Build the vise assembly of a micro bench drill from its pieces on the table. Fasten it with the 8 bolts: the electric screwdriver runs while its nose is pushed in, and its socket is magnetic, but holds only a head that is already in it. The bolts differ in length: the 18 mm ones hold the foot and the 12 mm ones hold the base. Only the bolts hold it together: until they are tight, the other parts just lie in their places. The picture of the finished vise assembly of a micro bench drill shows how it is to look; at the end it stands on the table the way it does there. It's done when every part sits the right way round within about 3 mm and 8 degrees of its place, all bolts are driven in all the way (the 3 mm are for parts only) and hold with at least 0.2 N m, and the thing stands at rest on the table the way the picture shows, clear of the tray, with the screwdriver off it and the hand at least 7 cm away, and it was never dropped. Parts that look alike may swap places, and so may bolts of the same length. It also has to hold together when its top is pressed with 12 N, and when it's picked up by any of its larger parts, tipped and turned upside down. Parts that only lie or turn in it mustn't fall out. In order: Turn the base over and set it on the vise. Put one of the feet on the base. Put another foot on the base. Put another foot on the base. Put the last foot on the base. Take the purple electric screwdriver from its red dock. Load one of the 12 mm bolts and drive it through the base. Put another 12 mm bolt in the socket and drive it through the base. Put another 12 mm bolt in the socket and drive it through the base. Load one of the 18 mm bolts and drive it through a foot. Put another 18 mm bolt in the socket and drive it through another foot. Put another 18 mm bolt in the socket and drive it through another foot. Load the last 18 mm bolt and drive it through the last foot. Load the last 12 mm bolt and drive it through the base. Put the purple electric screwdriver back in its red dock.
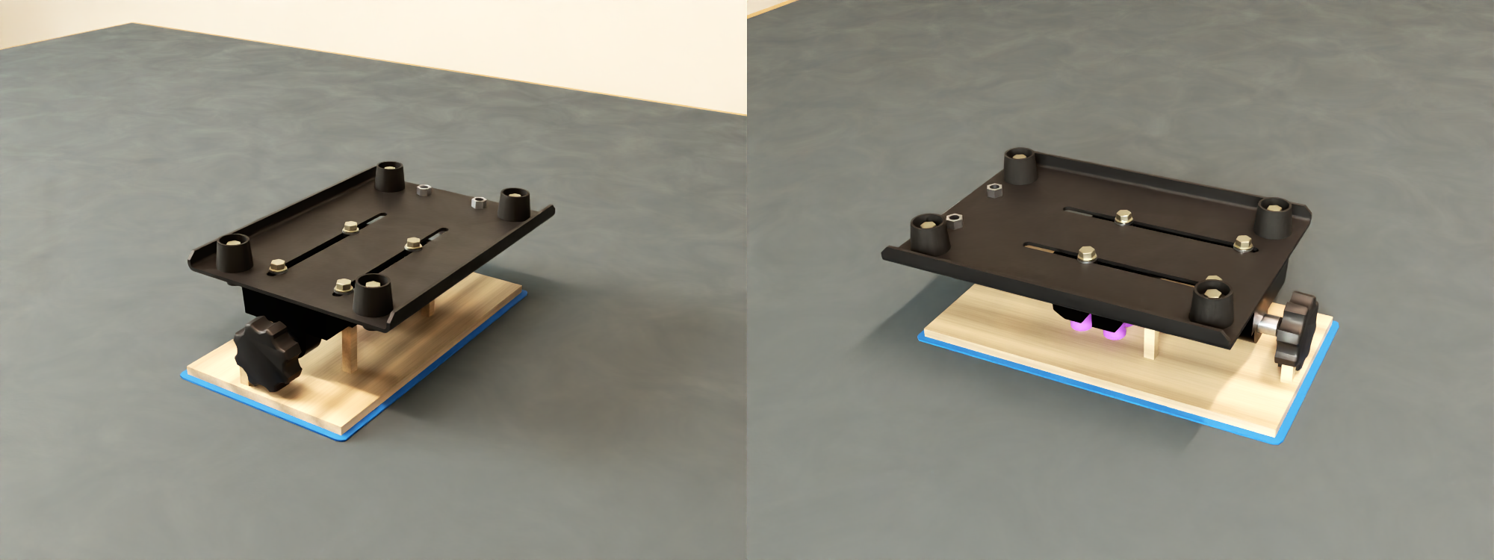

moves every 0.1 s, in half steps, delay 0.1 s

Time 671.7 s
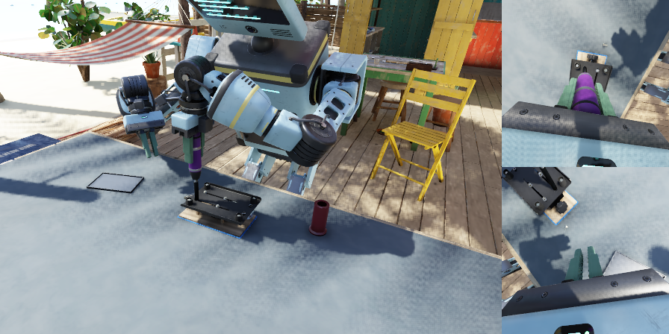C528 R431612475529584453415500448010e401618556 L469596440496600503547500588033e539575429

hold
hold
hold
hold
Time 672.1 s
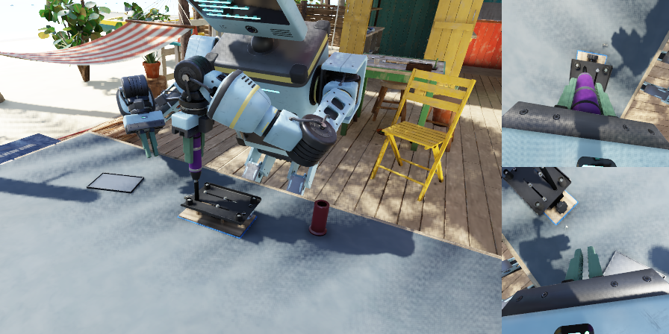C528 R431612475529584453415500448010e401618556 L469596440496600502547500588033e539575429

hold
hold
L500510500
hold
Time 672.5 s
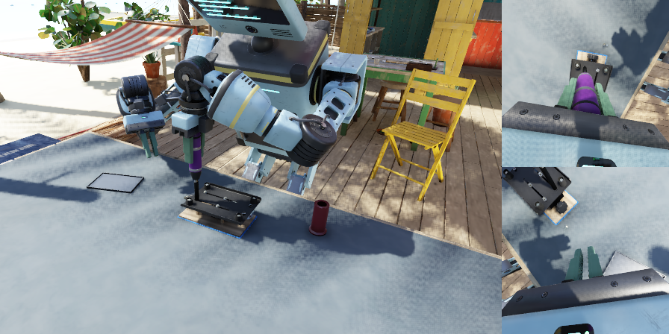C528 R431612475529584453415500448010e401618556 L468596440495600502547500588033e539575429

hold
hold
L499510498
hold
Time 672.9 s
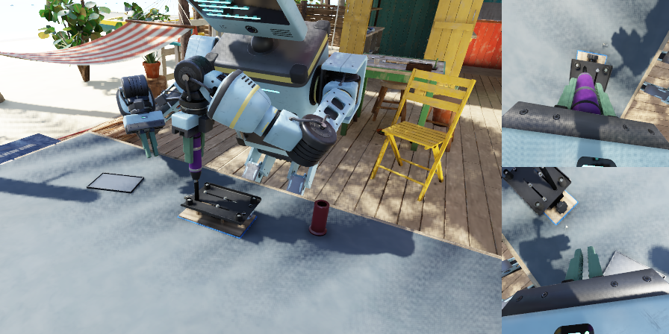C528 R431612475529584453415500448010e401618556 L469596440496600502547500588033e539575429

hold
hold
hold
hold
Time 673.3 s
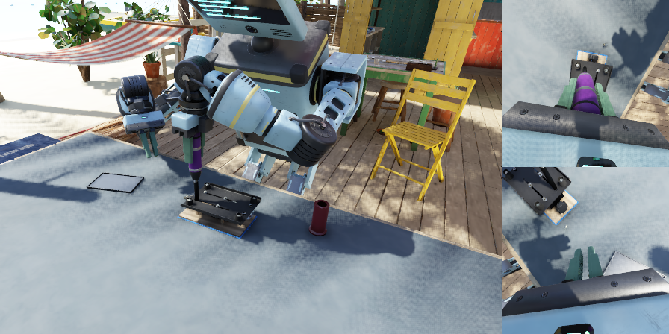C528 R431612475529584453415500448010e401618556 L468596440495600502547500588033e539575429

hold
L500512500
L500512500
hold
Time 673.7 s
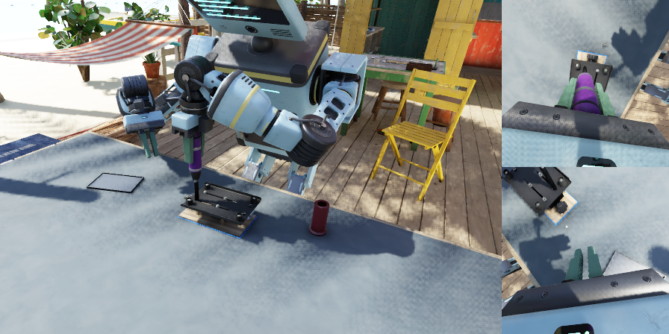C528 R431612475529584453415500448010e401618556 L469596440496600502547500588033e539575429

hold
hold
hold
hold
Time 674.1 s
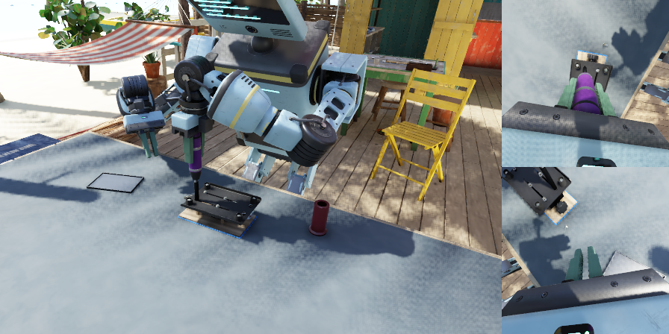C528 R431612475529584453415500448010e401618556 L468596440495600502547500588033e539575429

hold
hold
hold
hold
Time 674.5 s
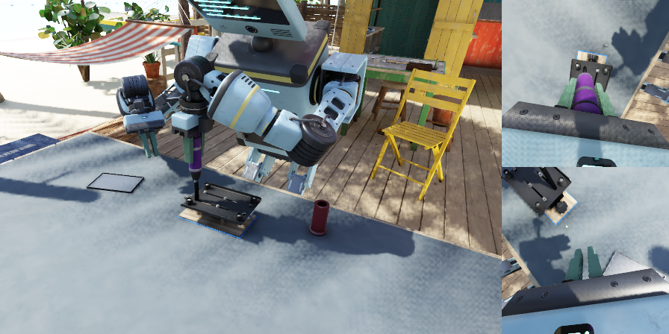C528 R431612475529584453415500448010e401618556 L468596440495600502547500588033e539575429

hold
hold
hold
hold
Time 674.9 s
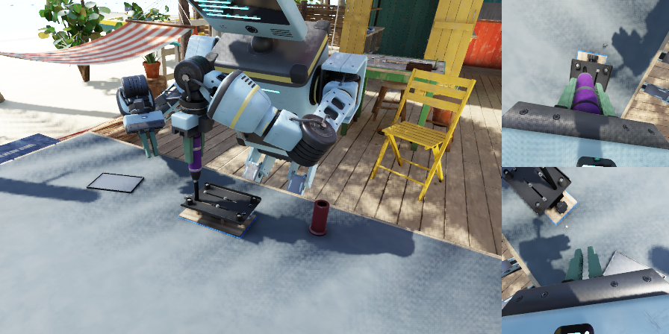C528 R431612475529584453415500448010e401618556 L468596440495600503547500588033e539575429

hold
hold
hold
hold
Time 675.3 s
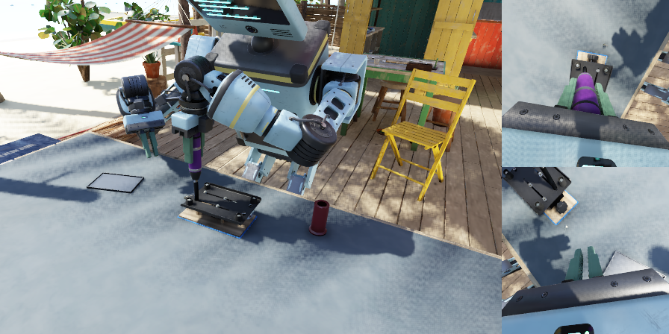C528 R431612475529584453415500448010e401618556 L468596440495600503547500588033e539575429

hold
hold
hold
hold
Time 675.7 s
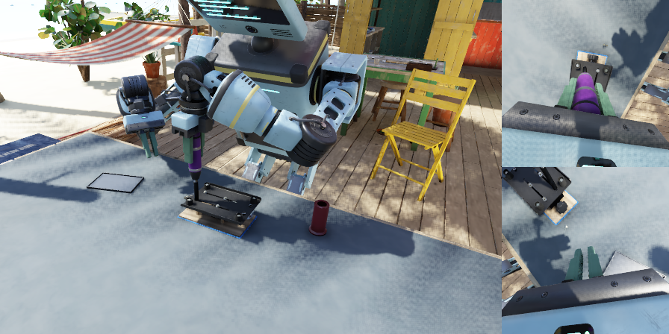C528 R431612475529584453415500448010e401618556 L468596440495600503547500588033e539575429

hold
hold
hold
hold
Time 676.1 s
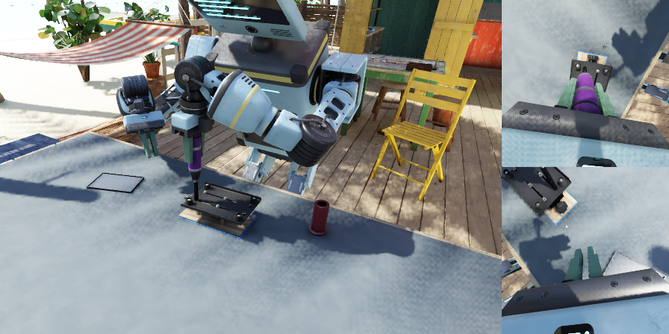C528 R431612475529584453415500448010e401618556 L468596440495600503547500588033e539575429

hold
hold
hold
hold
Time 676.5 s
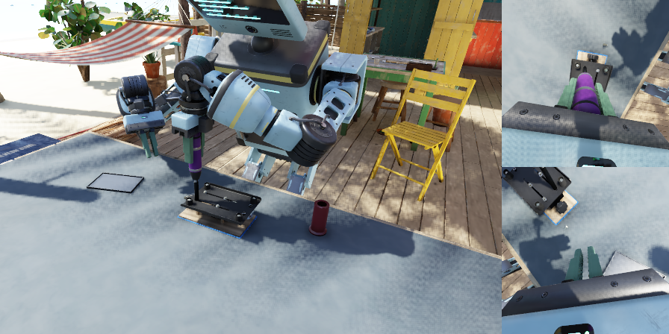C528 R431612475529584453415500448010e401618556 L468596440495600502547500588033e539575429

hold
hold
hold
hold
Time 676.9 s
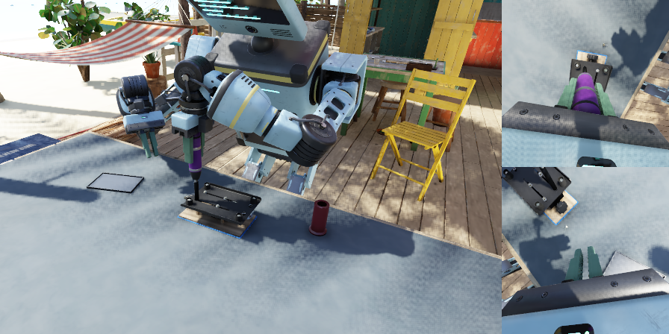C528 R431612475529584453415500448010e401618556 L469596440496600502547500588033e539575429

hold
hold
hold
hold
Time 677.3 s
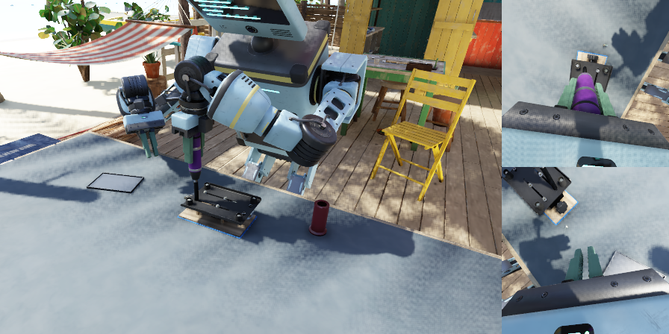C528 R431612475529584453415500448010e401618556 L468596440495600503547500588033e539575429

hold
hold
hold
hold
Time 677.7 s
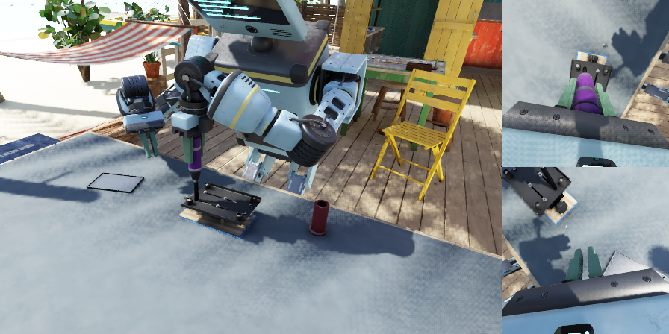C528 R431612475529584453415500448010e401618556 L468596440495600503547500588033e539575429

hold
hold
hold
hold
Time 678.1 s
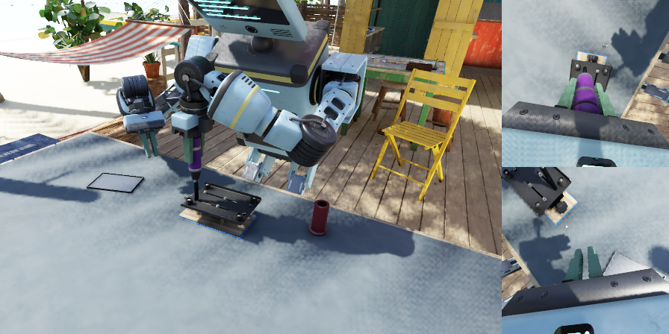C528 R431612475529584453415500448010e401618556 L468596440495600503547500588033e539575429

hold
hold
hold
hold
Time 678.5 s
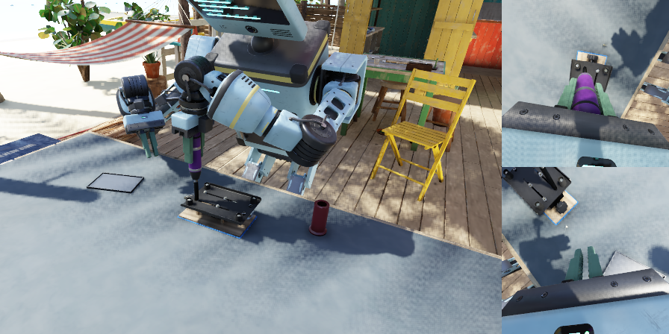C528 R431612475529584453415500448010e401618556 L469596440496600503547500588033e539575429

hold
hold
hold
hold
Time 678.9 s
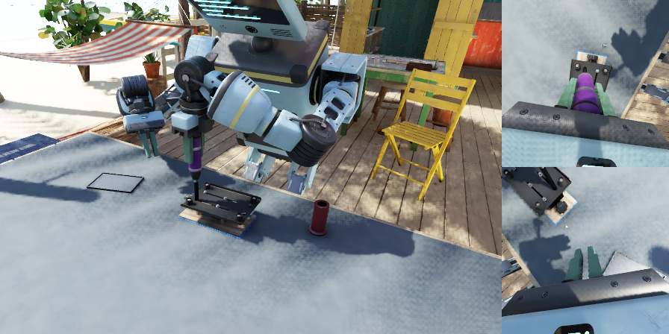C528 R431612475529584453415500448010e401618556 L469596440496600503547500588033e539575429

hold
hold
hold
hold
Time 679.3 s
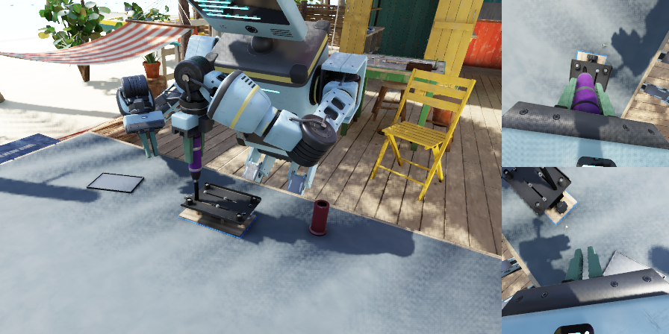C528 R431612475529584453415500448010e401618556 L469596440496600503547500588033e539575429

hold
hold
L500510500
hold
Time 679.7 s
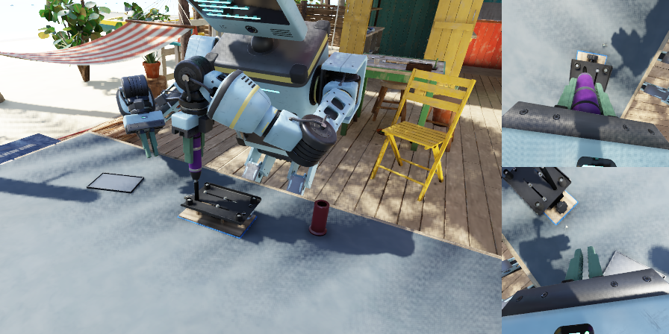C528 R431612475529584453415500448010e401618556 L469596440496600502547500588033e539575429

hold
hold
hold
hold
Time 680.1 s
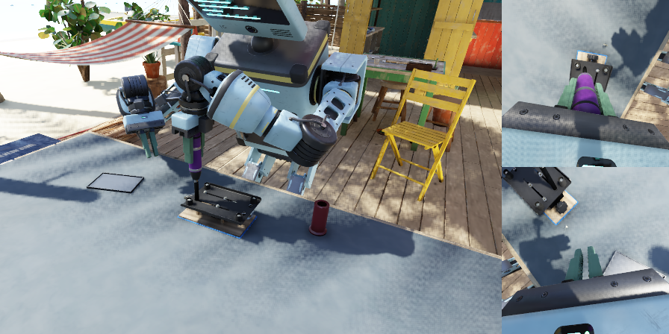C528 R431612475529584453415500448010e401618556 L468596440496600502547500588033e539575429

hold
hold
hold
hold
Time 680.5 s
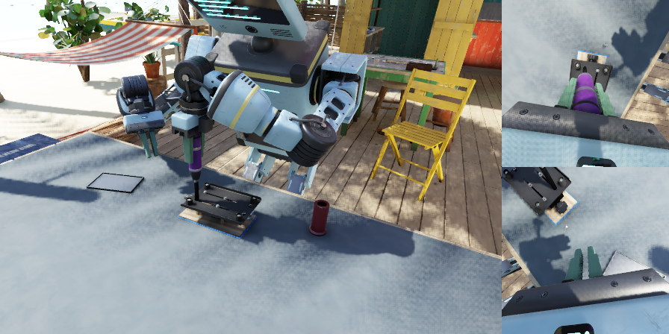C528 R431612475529584453415500448010e401618556 L468596440495600502547500588033e539575429

hold
hold
hold
hold
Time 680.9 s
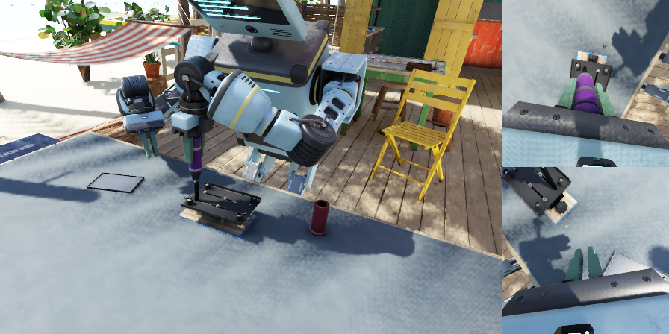C528 R431612475529584453415500448010e401618556 L468596440495600502547500588033e539575429

hold
hold
hold
hold
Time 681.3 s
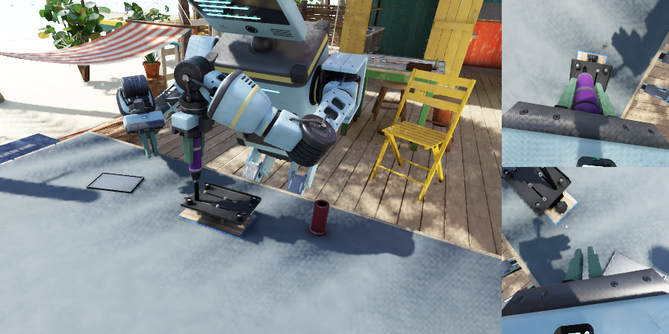C528 R431612475529584453415500448010e401618556 L468596440495600502547500588033e539575429

hold
hold
hold
hold
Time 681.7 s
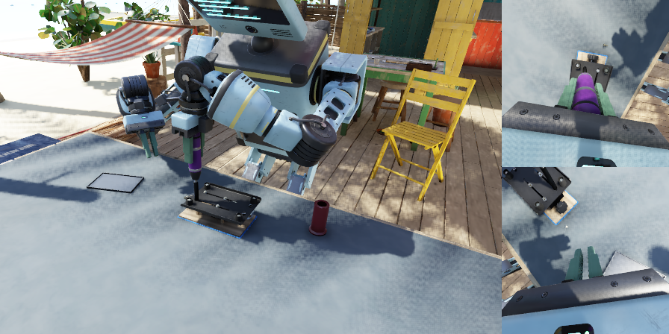C528 R431612475529584453415500448010e401618556 L468596440495600503547500588033e539575429

hold
hold
hold
hold
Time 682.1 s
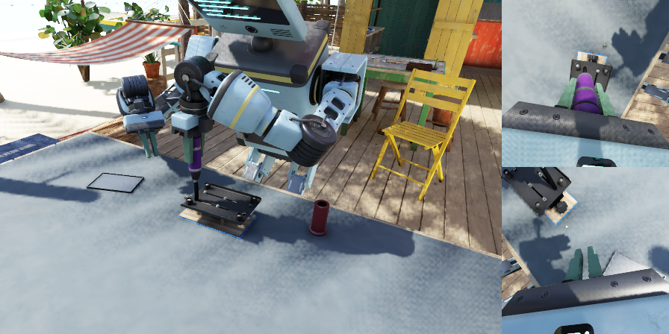C528 R431612475529584453415500448010e401618556 L468596440495600503547500588033e539575429

hold
hold
hold
hold
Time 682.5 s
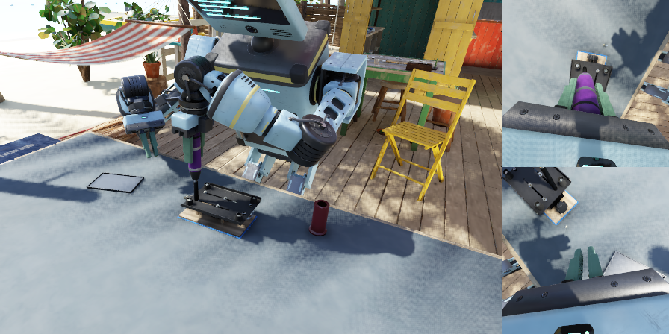C528 R431612475529584453415500448010e401618556 L468596440495600503547500588033e539575429

hold
hold
hold
hold
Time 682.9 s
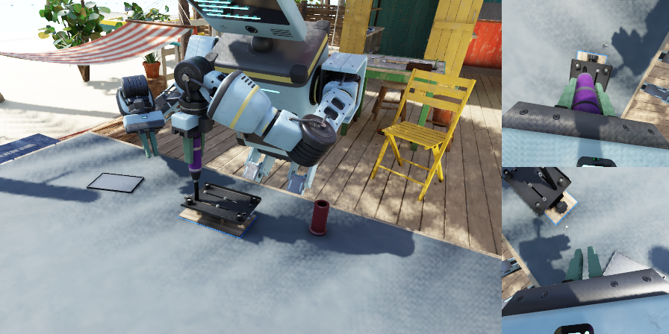C528 R431612475529584453415500448010e401618556 L469596440496600502547500588033e539575429

hold
hold
hold
hold
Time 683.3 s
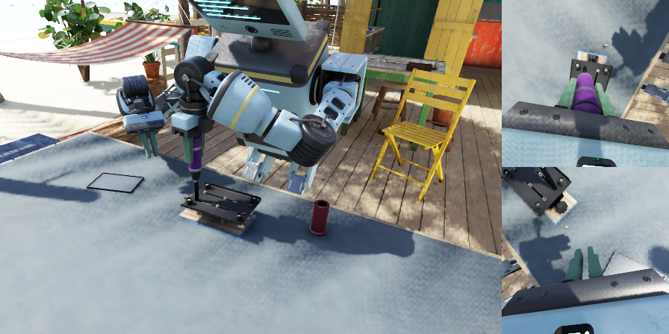C528 R431612475529584453415500448010e401618556 L469596440496600502547500588033e539575429

hold
hold
hold
hold
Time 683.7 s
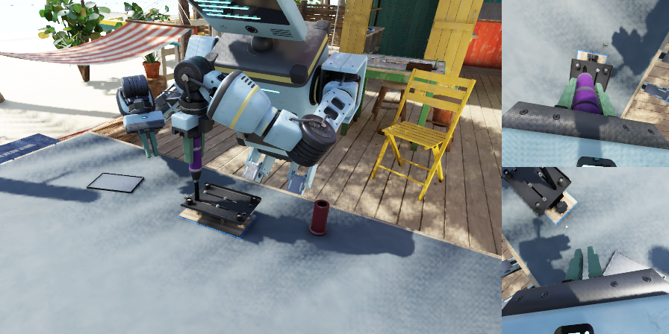C528 R431612475529584453415500448010e401618556 L468596440496600502547500588033e539575429

hold
hold
hold
hold
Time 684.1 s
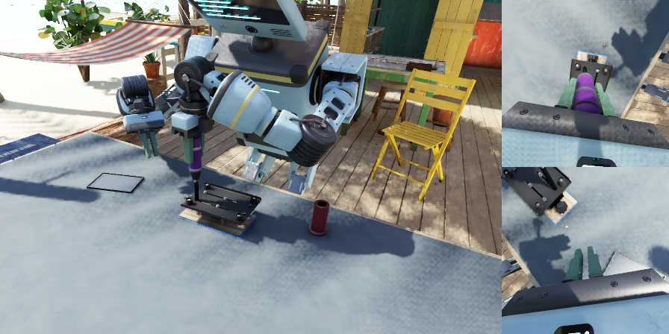C528 R431612475529584453415500448010e401618556 L469596440496600503547500588033e539575429

hold
hold
hold
hold
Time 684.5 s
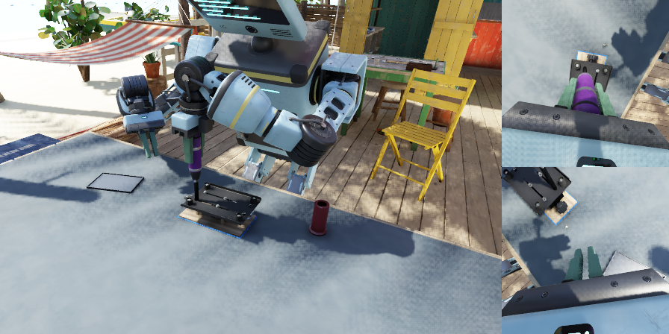C528 R431612475529584453415500448010e401618556 L469596440496600503547500588033e539575429

hold
hold
hold
hold
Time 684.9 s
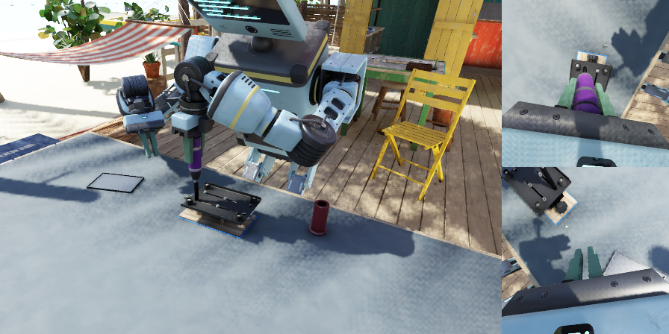C528 R431612475529584453415500448010e401618556 L469596440496600503547500588033e539575429

hold
hold
hold
hold
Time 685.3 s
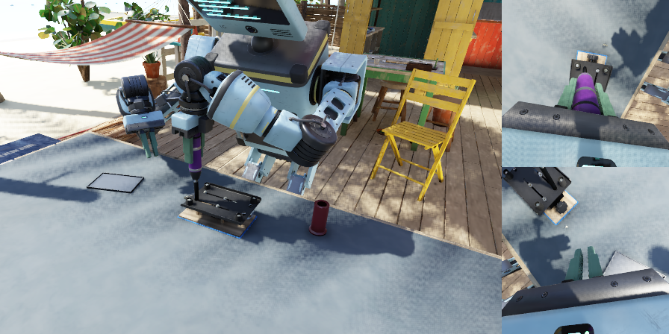C528 R431612475529584453415500448010e401618556 L469596440496600503547500588033e539575429

hold
hold
R503502498497488507500 L500486500e502482496
R507504496493472516500 L502458499e506448491
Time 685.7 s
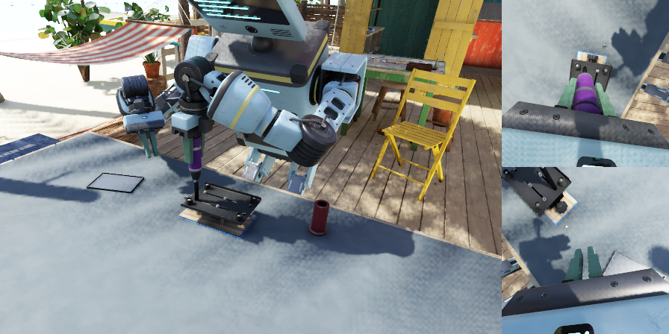C528 R431613475529584453415499447010e401618556 L469595440496600502547499588033e539575429

R510506496491454527500 L516442499e524434485
R514506496488442534500 L539434494e542428481
R516508495486436535500 L563448491e569432475
R515508493487434536500e475466494 L581466487e591438476
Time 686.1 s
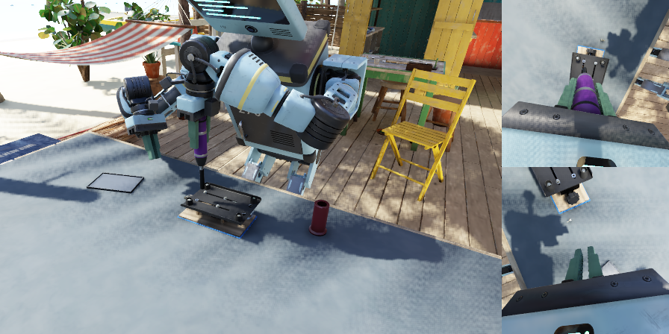C528 R434614474527586457443479421010e399615554 L474584439495600503547500588033e544563426

R513508494487432536500e471458495 L588476485e599444480
R514508496488432534500 L584478487e595450490
R514510496490432532500 L574482489e582460496
R513508494490432532500 L560484490e569464501
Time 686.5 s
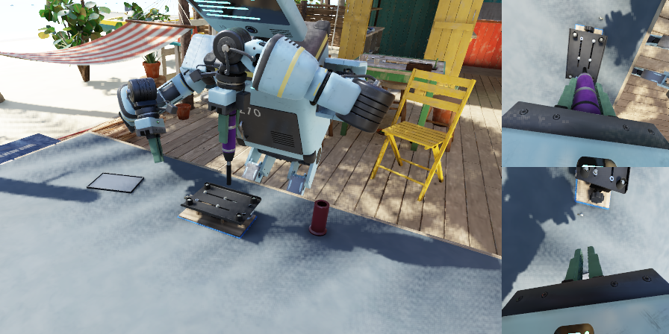C528 R437616473524590463496462407010e395609551 L492579436495600503547500588033e564550422

R513508494489430531500 L547488492e553466505
R514510496492428529500 L535492495e539474506
R513506494492430529500 L517490497
R516510495491430527500 L506496498
